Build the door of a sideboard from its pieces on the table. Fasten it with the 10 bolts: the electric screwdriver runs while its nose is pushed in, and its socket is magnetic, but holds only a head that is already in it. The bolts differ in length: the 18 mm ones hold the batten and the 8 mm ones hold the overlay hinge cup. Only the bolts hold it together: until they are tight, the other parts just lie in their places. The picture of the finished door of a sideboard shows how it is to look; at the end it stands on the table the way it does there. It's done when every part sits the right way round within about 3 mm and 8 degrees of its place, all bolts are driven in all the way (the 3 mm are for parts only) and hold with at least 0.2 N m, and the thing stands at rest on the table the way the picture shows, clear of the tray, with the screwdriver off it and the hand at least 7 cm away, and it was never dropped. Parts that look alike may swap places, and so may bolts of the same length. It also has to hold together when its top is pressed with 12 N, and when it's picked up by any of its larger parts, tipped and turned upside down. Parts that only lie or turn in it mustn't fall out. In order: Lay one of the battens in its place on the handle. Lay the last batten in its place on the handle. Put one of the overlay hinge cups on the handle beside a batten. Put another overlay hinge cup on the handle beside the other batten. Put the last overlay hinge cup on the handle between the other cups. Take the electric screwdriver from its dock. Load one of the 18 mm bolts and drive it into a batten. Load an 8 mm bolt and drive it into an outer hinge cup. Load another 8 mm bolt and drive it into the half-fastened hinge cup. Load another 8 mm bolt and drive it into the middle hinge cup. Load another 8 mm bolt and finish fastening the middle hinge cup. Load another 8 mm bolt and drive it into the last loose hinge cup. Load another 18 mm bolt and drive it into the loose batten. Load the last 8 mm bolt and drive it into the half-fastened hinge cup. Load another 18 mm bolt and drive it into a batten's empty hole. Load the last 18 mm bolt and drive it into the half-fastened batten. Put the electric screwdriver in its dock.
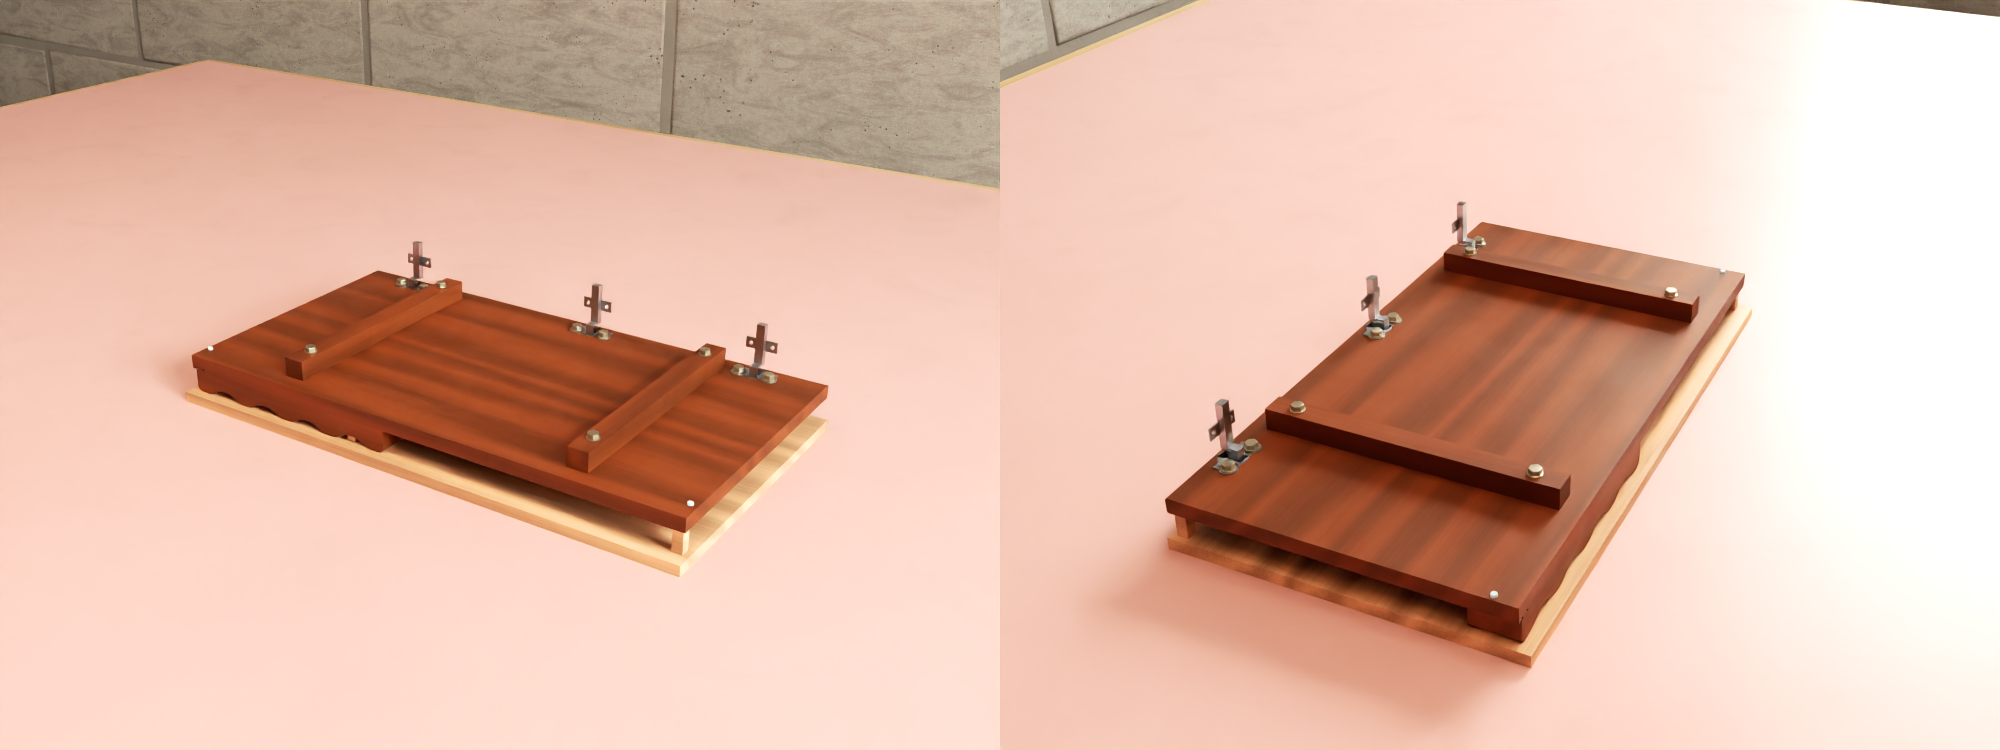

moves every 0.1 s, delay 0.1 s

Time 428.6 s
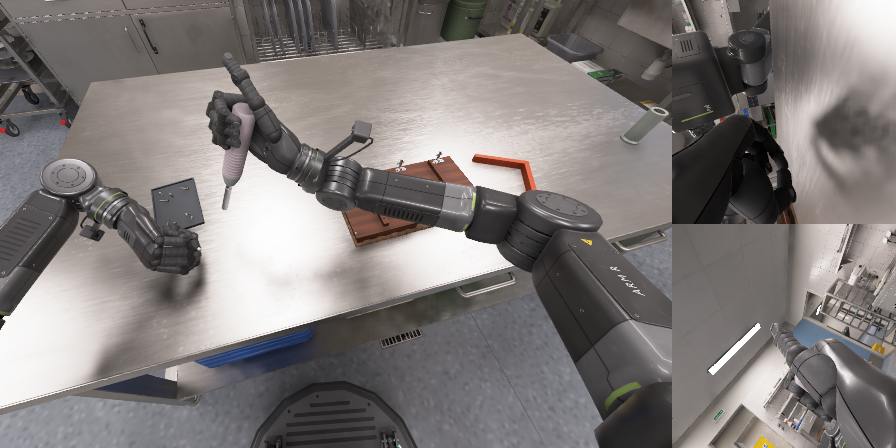C554 R460549327428454448456473585000t567595580i522541575m505538573r489533568l472542574e576576305 L440612314579556525469503595000t518461606i519448608m506457571r490460563l478460557e384588254

R500514498
R501509499l500500497
R501503499
hold
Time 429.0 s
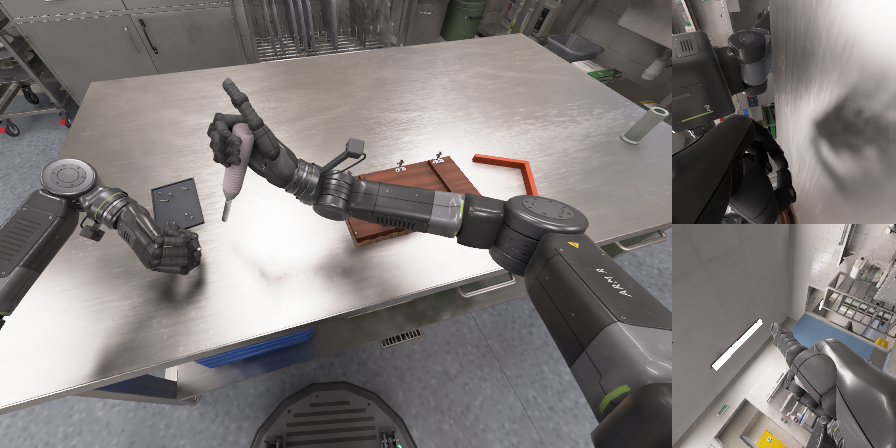C554 R459555326430453446454472584000t567595580i522540575m505538573r489533568l472542573e574579304 L440612314579556525469503595000t518461606i519448608m506457571r490460563l478460557e384588253

hold
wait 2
Lt501498499i501502499
Lm500500498r500499499l501500499
Li500503499r500499498l501500498
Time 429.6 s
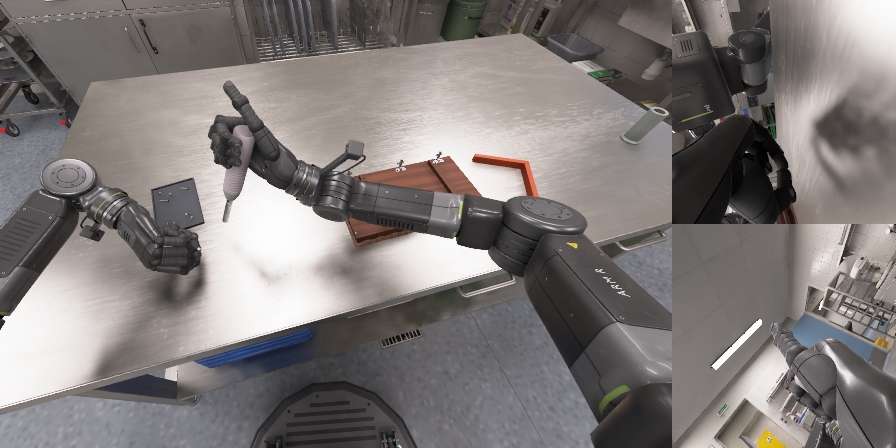C554 R459556326430453446454472584000t567595580i522540575m505538573r489533568l472542573e574579304 L440612314579556525469503595000t518461606i519448608m506457571r490460563l478460557e384588254

Lm500499498
Lm500499498r500499498l500500498
hold
hold
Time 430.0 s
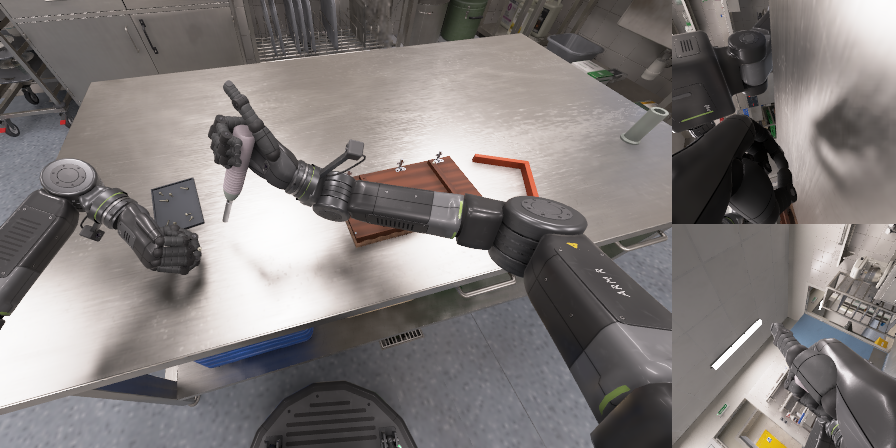C554 R459556326430453446454472584000t567595580i522540575m505538573r489533568l472542573e574579304 L440612314579556525469503595000t518461606i519448608m506456568r490459561l479460555e384588254

hold
hold
hold
hold
hold
hold
hold
hold
hold
hold
hold
Lt500498499
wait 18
R501498497502499500500
R501498494503497501500
